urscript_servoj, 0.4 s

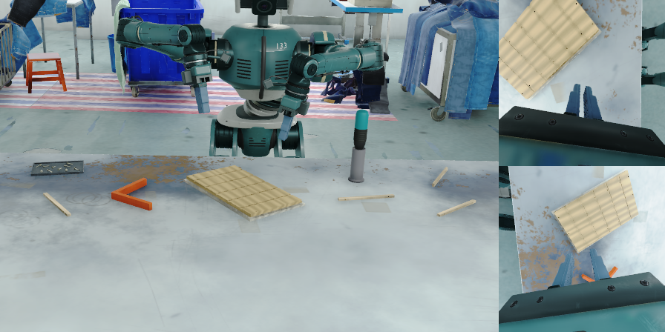R joints 116 42 -103 89 -74 79 -63, 540 -188 207, 23 17 -96, 91 30 28, 31. L joints 102 20 -98 73 -70 80 -59, 543 43 135, 1 -23 -97, -94 34 -9, 8. Torso joints 255. Base. Camera 2323 -132 705, -94 4 -35, 3 100 3
servoj([2.0246, 0.7411, -1.7947, 1.5597, -1.2869, 1.3715, -1.1018]) # right
rq_move(183) # right
servoj([1.7869, 0.3458, -1.7030, 1.2717, -1.2262, 1.3949, -1.0305]) # left
rq_move(235) # left
set_torso([0.255])
set_base([0.000, 0.000, 0.0000])

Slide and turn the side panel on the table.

servoj([1.8655, 0.6490, -1.8173, 1.3522, -1.3475, 1.1280, -0.6971]) # right
rq_move(237) # right
servoj([1.6460, 0.2242, -1.7270, 1.0105, -1.2249, 1.2672, -0.7998]) # left
rq_move(254) # left
